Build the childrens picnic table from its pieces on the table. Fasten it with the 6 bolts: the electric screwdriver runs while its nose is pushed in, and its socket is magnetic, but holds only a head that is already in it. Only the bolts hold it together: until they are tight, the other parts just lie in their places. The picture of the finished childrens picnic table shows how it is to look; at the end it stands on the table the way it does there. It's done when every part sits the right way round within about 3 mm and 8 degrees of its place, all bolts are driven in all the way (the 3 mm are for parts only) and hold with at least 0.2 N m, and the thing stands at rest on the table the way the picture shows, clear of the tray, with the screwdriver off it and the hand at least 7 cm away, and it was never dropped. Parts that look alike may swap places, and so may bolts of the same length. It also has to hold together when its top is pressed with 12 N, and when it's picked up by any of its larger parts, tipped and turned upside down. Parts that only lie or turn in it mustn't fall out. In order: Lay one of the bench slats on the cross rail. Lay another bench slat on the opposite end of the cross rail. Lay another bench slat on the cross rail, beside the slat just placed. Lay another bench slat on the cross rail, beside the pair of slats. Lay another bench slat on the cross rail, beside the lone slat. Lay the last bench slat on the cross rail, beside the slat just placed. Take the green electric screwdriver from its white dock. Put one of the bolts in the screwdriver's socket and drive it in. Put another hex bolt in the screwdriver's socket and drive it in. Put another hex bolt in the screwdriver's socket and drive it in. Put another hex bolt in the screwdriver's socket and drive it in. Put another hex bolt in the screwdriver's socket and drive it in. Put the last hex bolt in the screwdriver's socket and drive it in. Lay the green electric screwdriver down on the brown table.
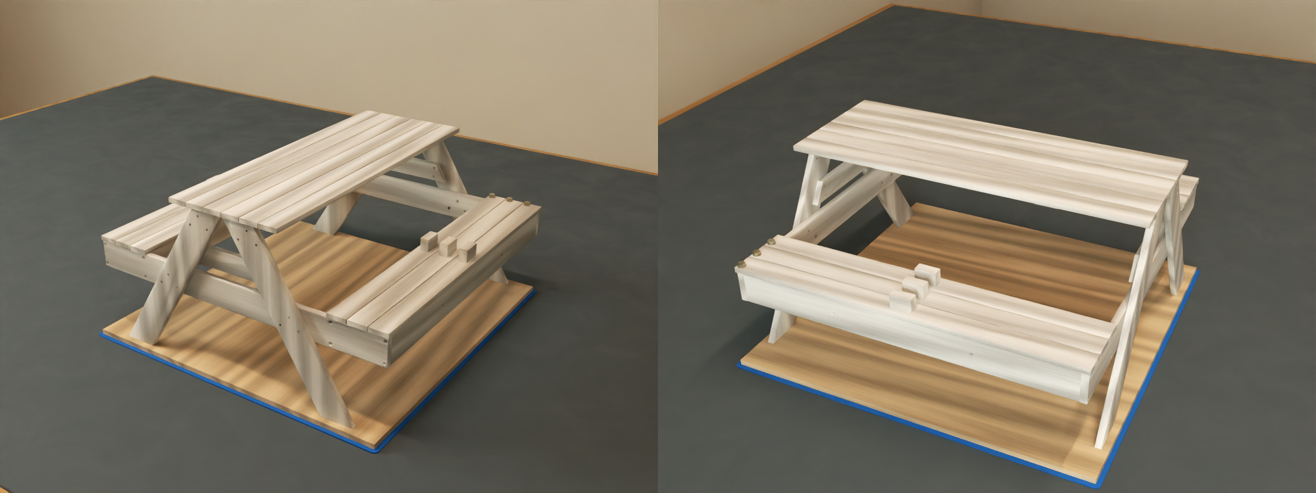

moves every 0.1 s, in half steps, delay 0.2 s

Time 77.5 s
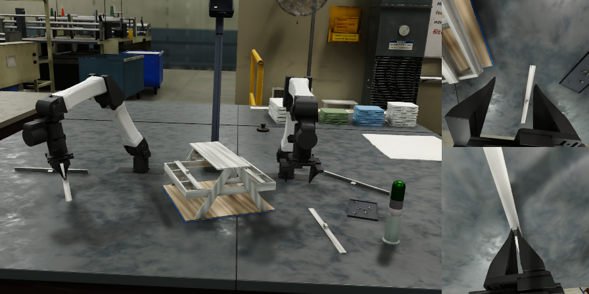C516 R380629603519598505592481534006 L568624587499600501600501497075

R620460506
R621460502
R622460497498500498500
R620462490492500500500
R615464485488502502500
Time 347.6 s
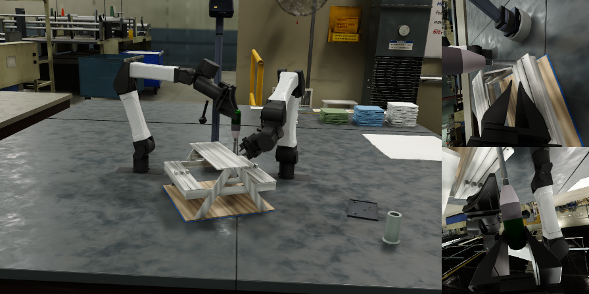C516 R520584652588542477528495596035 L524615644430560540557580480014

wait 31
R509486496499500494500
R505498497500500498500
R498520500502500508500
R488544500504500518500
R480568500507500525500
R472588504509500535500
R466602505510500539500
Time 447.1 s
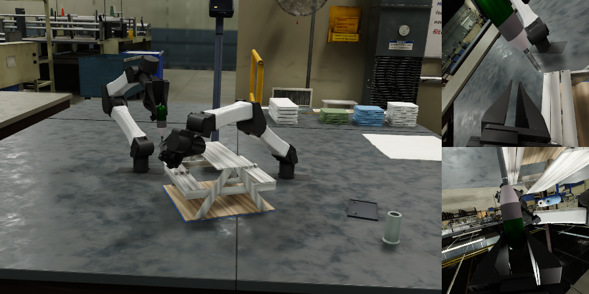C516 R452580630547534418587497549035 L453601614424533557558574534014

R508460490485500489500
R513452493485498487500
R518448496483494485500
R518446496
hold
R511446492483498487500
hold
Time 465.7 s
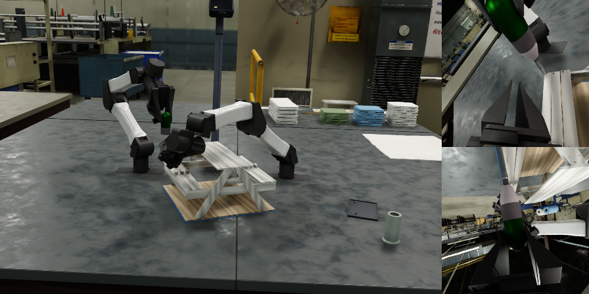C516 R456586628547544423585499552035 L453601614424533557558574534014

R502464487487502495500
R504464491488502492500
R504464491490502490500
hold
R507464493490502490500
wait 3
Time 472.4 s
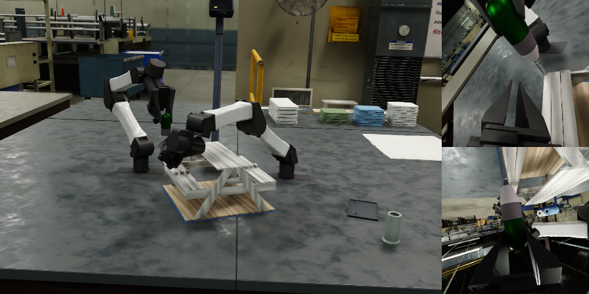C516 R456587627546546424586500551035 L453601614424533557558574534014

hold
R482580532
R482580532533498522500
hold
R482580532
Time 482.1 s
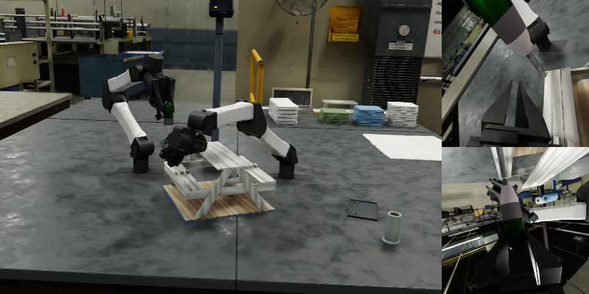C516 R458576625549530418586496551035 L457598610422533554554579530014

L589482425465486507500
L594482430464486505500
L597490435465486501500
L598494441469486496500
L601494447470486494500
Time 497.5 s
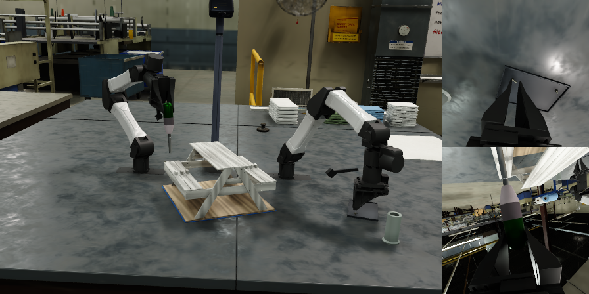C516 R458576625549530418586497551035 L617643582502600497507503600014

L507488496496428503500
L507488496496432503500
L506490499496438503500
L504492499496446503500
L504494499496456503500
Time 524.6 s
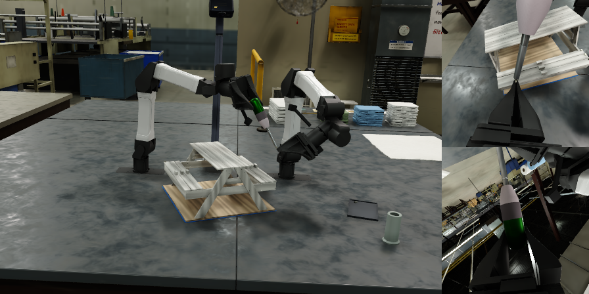C516 R535565611552497415580468550035 L554602604422559478499533594002

L507512494496500493500
L507510494498500492500
hold
L504506497499500496500
hold
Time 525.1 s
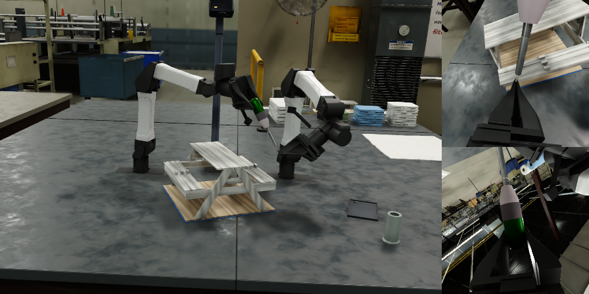C516 R535565611552497415580468550035 L554603604424561478501535594002

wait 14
L502502498
R495426503 L498496500500500502500
R495424503492500473500 L494490501501500506500
L490486502502500510500
L490484502502500510500
R494426501 L491486504502500508500
R496430503493500475500 L491488504502500508500
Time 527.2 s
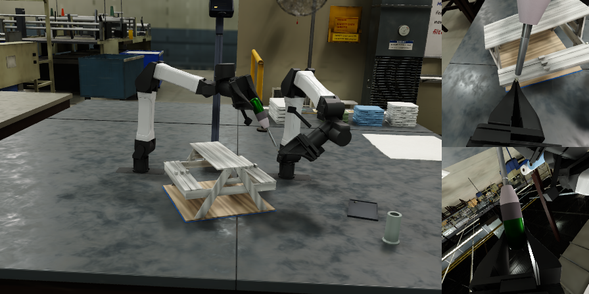C516 R535565612552497415580468550035 L553602604422559478499534594002

R497434505493498477500 L491488504502500508500
R496438501 L491486504502500508500
R499442504494498479500 L491486506504500507500
R501446504494498481500 L493486506
L493486504501500506500
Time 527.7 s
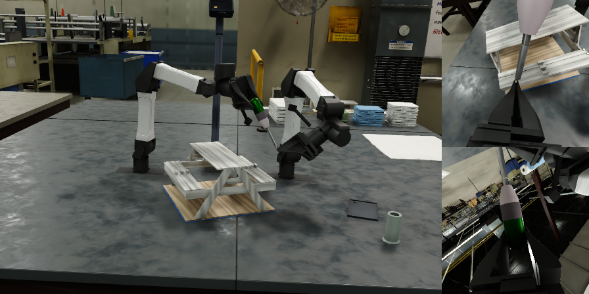C516 R535565611552497415580468550035 L552600604420556478498533594002

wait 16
R498452500494500483500 L493486506
R495456497495502485500 L495486505504500507500
R495458495495502487500 L495486507506498507500
hold
L495486507
hold
hold
L493486507503500505500
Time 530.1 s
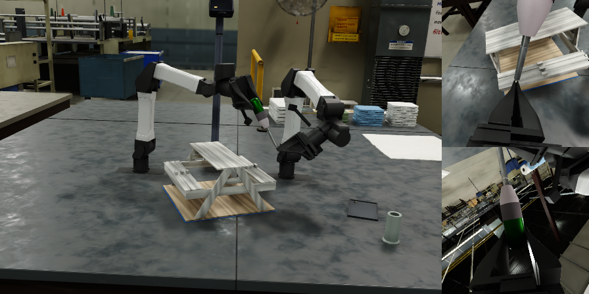C516 R535565611552497414581468550035 L553600605420556479497532595002

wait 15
R498468500492492491500 L493482506502500508500
R498480502487482498500 L489474504500500512500
R499484504484474501500
R497484505482470502500 L489474504
R497484505478468504500
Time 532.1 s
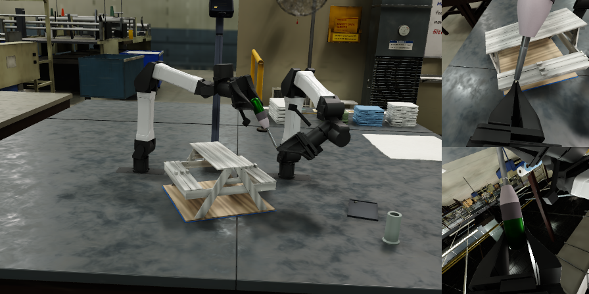C516 R535565611561494421575475561035 L552600605420556479497532595002

R497486505476466505500
R497486505478468504500
R495486503478470504500
R495486503480472504500
R495486503482476504500
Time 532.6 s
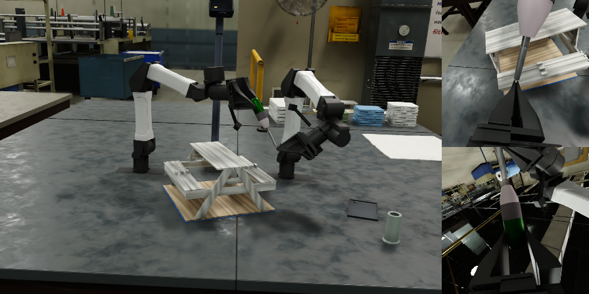C516 R535565612579489439560489580035 L552600605420556479497532595002

R494486501486484501500
R492486500491492498500
R492486500
hold
hold
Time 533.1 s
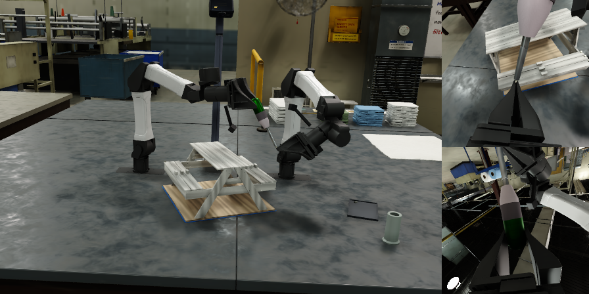C516 R535565613586488450550496587035 L552600605420556479497532595002

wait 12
R496486499493494497500 L489472504
R500490498490486502500
R502492498485480505500
R502494498483474506500
R503494495481470508500 L489472504498500513500
R503496493479468508500 L488472502498500513500
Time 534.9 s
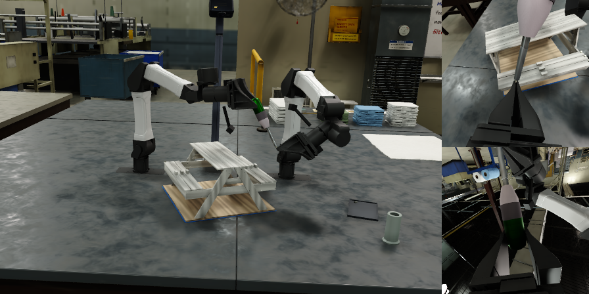C516 R535566613592488462539504592035 L552600605420556479497532595002

R501494494477470509500
R501494494479470508500
R500494492481474508500
R500494492483478506500
R500494490486484503500
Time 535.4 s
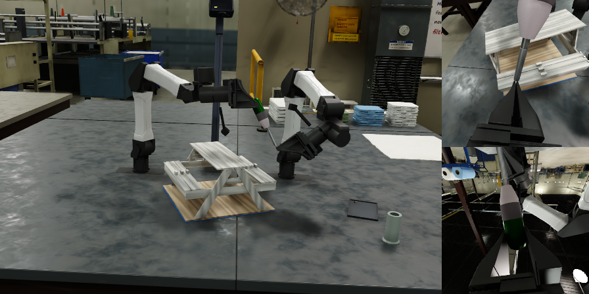C516 R535566614599492489512519597035 L552600605420556479497532595001

hold
R502494487494500499500
R502494489
hold
hold
hold
R502494489
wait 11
R500486492493502497500 L490476502
R499458496490502490500 L496488501499500504500
R496432501484500483500 L500498500500500500514
R494428501484500481500 L500500500500500500512
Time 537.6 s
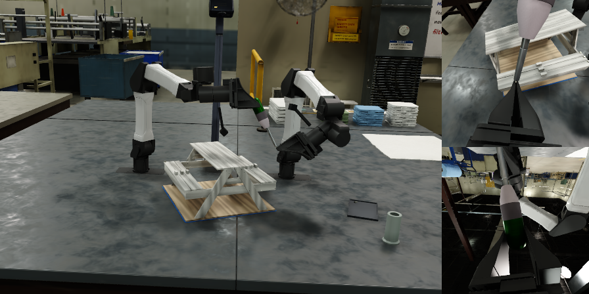C516 R535565614600494498504523597035 L552600605420556479497532595002

hold
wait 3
R493428504 L502500498498502500500
R479424506486504482500 L507500484490508502500
R463422510491508486500 L506498468480518504500
R444424514494512489500 L487494448471530508500
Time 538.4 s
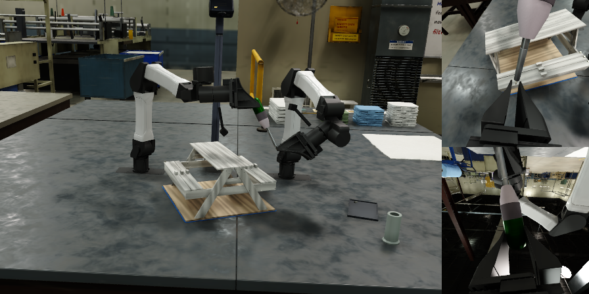C516 R535565614600494497504522597035 L553600604419555479499534594014

R430428516496516491500 L462492436463540510500
R420436516498522492500 L431494434457548511500
R415444515501526494500 L410496439457550511500
R413452514501530496500 L396498450461548508500
R413454512499532496500 L391498457465546507500
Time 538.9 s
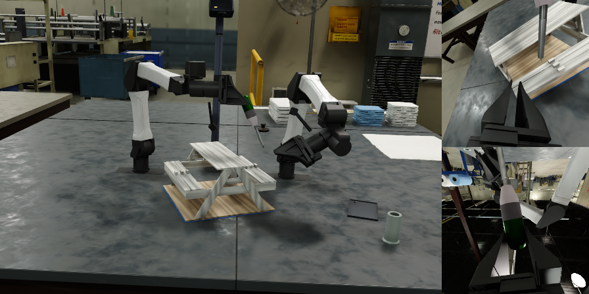C516 R522564617599500486514515598035 L545600592412546490522558579014

R416452509495532497500 L387496468468542504500
R418448509493532495500 L385494477474540501500
R422444510491532496500 L384490493477536499500
R425442511491532494500 L386492501481532496500
R425436513490534492500 L386492511487528495500
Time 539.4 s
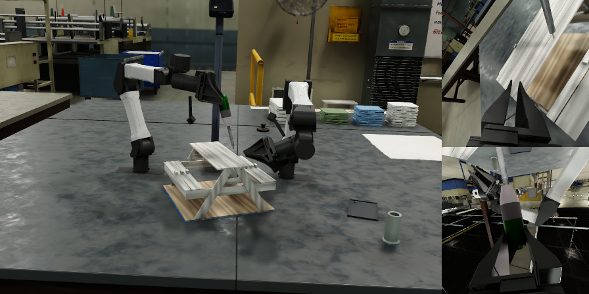C516 R503565620592513463536509593035 L518598584411543511543576549014

R424432518489534488500 L386492513491524494500
R422438520491532487500 L388496523495522495500
R420450518493532487500 L390500533499520496500
R418466519499532486500 L390504543506518499500
R420482520501530485500 L392504549509518502500
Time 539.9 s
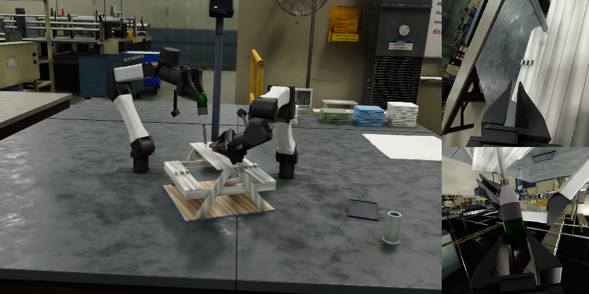C516 R484565624578520441559509580035 L491595588415547525553580530014

R427496521505528487500 L393508555513518503500
R435504520505526487500 L398512558517518505500
R448504515505524487500 L410518557520518506500
R457504511503522487500 L421522555520516506500
R467500507502518487500 L435524550519516504500
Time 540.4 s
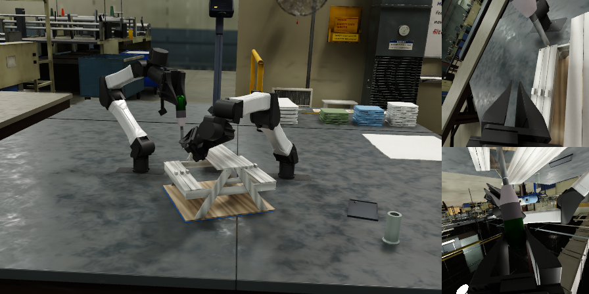C516 R466571630563528428575501566035 L467596602419542541556578529014

R476498505498514488500 L448524545519514504500
R487494498496510489500 L459526537517512503500
R494488493496508489500 L471522528515508501500
R500478492 L483520518
hold
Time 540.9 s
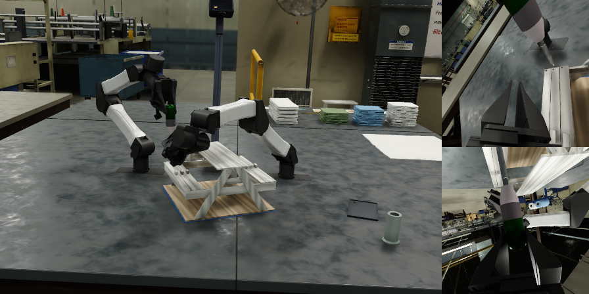C516 R459580633555536424582496557035 L454600613424533555557575533014

hold
L496506503504502499500
hold
hold
hold
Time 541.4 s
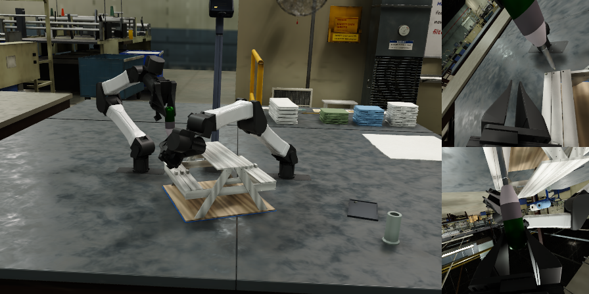C516 R459581633554537424582496557035 L453601614424533557557574534014

hold
hold
hold
hold
hold
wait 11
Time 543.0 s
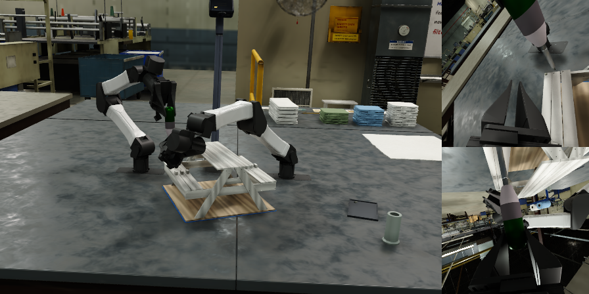C516 R459581633554537424582496557035 L453601614424533556557574534014

hold
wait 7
R504462489
R505456485487504486500
R503448485485504485500
R503446485483504485500
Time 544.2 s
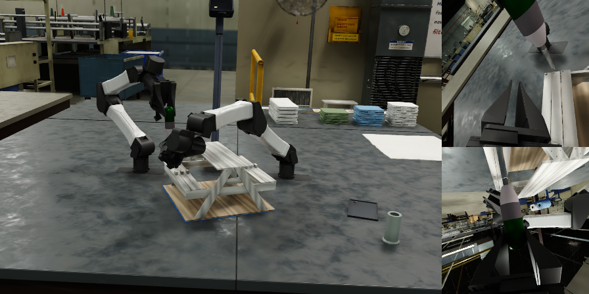C516 R459581632553537424583496556035 L453601614424533557557574534014

hold
hold
hold
hold
hold
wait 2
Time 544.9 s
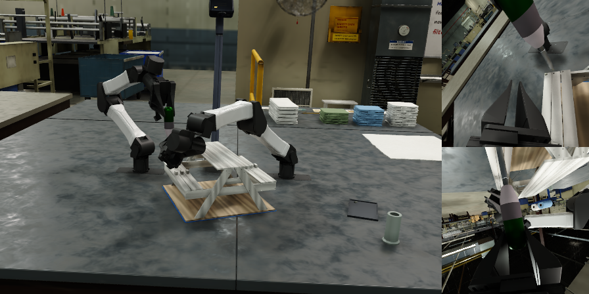C516 R459581632553537424583496555035 L453601614424533557557575534014

hold
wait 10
R507448486
R507450486483500489500
hold
hold
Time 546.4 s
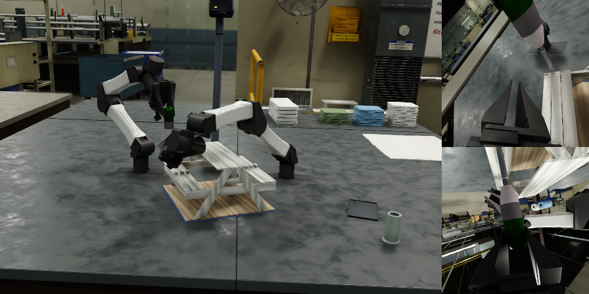C516 R458581632553537424583496555035 L453601614424533557557575534014

hold
R510450490485502485500
hold
hold
R508450488
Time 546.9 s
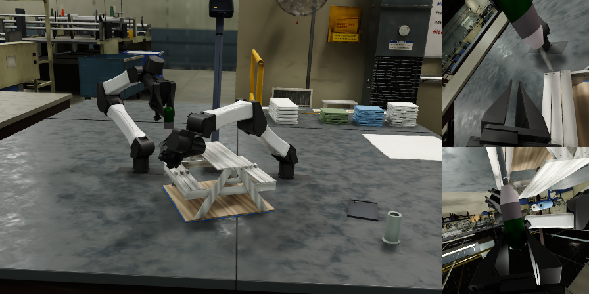C516 R459581632552538424583496555035 L453601614424533557557575534014

hold
hold
hold
hold
hold
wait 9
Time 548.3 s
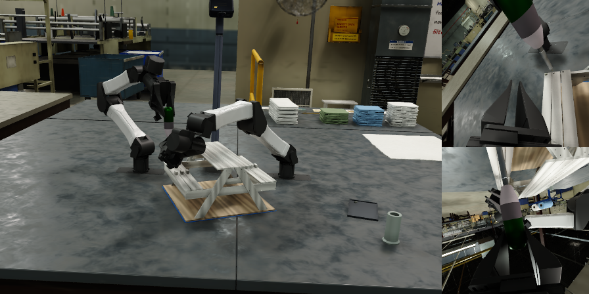C516 R459581632552538424583496555035 L453601614424533557557575534014

hold
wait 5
R510452488
R515460483489500488500
R516468478492502491500
R518470476492500491500
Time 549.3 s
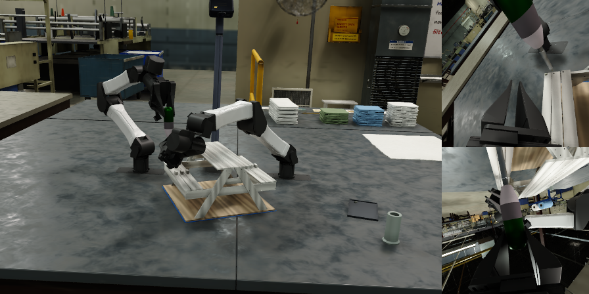C516 R459582631552538424583496555035 L453601614424533557557575534014

R516472478492500491500
R517482482493500493500
R518490486495500495500
R516496487497500495500
R516496489
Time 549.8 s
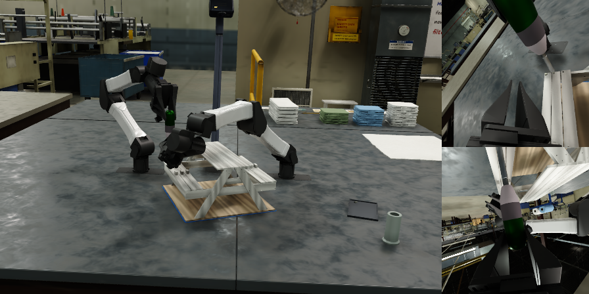C516 R460584630551543425583497555035 L453601614424533557557575534014

hold
R513486491
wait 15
R507468493490500490500
R501448494485500487500
R501446494483500487500
hold
R503448495
